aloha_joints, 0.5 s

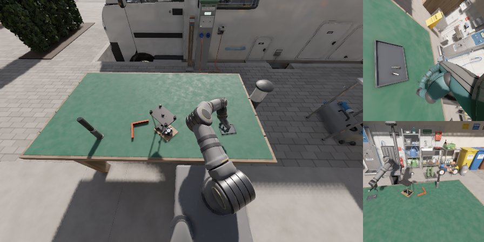R joints -27 79 -57 78 37 76 103, 455 -116 60, -5 18 -98, -72 -69 -9, 0, tips 15 34 90, 16 45 92, 5 36 59. Torso joints 597. Base. Head 1 55. Camera 12 160 799, 57 1 -82, 2 -100 0
[-0.476, 1.371, -1.001, 1.356, 0.651, 1.327, 1.790, 0.00, 0.015, 0.034, 0.090, 0.016, 0.045, 0.092, 0.005, 0.036, 0.059, 0.597, 0.000, 0.000, 0.000, 0.019, 0.958]

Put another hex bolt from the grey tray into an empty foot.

[-0.550, 1.202, -0.962, 1.488, 0.751, 1.634, 1.950, 0.00, 0.015, 0.035, 0.089, 0.016, 0.044, 0.091, 0.005, 0.036, 0.059, 0.598, 0.000, 0.000, 0.000, 0.018, 0.959]
